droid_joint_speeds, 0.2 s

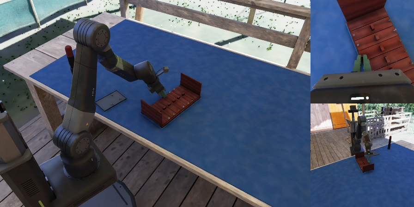R joints -18 35 103 -38 21 61, 597 70 31, 46 -9 -88, -17 -99 1, 6. Torso joints 303. Base. Camera -75 -755 958, 44 59 -68, 79 -61 -2

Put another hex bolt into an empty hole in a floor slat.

[0.00, 0.00, 0.00, 0.00, 0.00, 0.00, 0.81, 0.000, 0.000, 0.000, 0.00]
